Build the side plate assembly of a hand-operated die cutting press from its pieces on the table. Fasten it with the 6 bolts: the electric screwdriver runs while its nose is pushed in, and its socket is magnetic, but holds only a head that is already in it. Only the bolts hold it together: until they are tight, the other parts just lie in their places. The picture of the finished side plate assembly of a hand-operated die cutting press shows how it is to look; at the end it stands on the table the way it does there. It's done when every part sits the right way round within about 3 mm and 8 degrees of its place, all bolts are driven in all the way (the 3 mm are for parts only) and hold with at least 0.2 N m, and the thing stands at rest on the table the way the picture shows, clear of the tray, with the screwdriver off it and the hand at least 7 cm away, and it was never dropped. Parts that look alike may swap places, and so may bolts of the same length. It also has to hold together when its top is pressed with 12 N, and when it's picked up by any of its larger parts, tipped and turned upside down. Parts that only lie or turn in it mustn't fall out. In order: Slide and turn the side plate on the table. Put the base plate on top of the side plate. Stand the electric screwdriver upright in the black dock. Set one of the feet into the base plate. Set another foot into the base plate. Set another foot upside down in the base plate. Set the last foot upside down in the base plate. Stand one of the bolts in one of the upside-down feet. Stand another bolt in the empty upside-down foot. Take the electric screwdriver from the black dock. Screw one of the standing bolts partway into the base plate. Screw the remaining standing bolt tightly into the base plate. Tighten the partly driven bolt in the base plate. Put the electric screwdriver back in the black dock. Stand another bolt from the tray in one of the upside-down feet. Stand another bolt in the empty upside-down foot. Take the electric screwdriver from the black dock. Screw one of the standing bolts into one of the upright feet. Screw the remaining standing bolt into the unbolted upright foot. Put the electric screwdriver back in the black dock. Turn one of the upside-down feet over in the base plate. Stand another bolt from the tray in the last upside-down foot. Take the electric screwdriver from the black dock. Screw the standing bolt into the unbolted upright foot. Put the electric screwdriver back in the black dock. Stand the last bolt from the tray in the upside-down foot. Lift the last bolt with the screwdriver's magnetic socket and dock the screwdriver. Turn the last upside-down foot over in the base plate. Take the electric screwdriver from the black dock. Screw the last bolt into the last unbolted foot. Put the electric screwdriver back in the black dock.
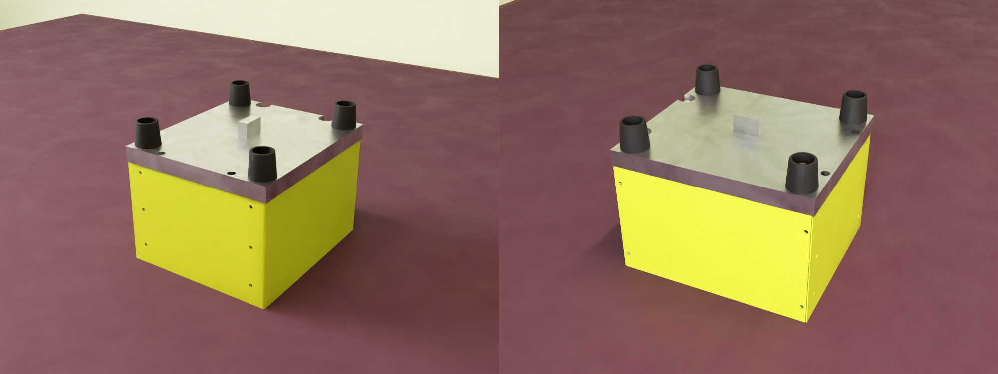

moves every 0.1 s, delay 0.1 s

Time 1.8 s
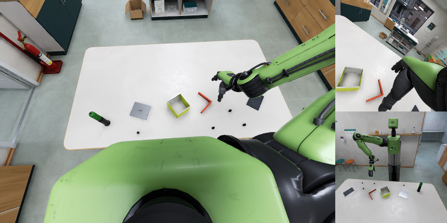C569 R561631330501600501493499600096t515488623i521606624m504606625r487607622e600520298 E496569

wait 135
Rt500506501i499494502m500496500
Rt502526500i496481504m500476497r500484501
Rt504548484i496461504m501450480r500456492
Rt505547463i497454499m502446456r502438465
Rt504529460m502467457r503454448
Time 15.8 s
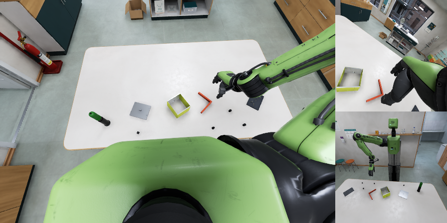C569 R561631330501600501493499600050t517516623i517585629m504578620r487586622e600520298 E496569

Rt502508472i500485497m501488475
Rt501501490i500496499m500498493r501497481
Rt500500496i501496499m500499495r500500492
Rt500500498i500498500m500499498
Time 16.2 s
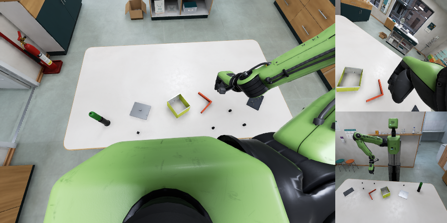C569 R561631330501600501493499600000t521544582i516553626m506544579r490540571e600520298 E496569

Ri501496499m500500497
hold
hold
hold
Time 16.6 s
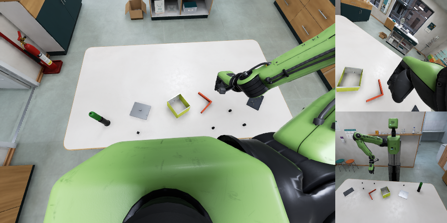C569 R561631330501600501493499600000t521544580i518548625m506544575r490540566e600520298 E496569

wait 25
R503498503502500500500
R507494508504501499500
R514489516508502498500
R521483523511503497500
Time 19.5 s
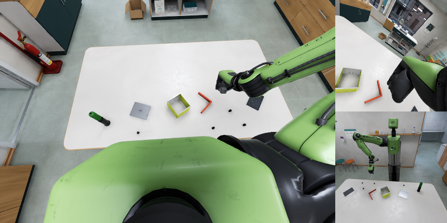C569 R562630331501600504494497600000t521544580i518548625m506544575r490540566e602520296 E496569

R528479527513505496500
R534477527514506495500
R537475524515507495500
R538475521515508495500
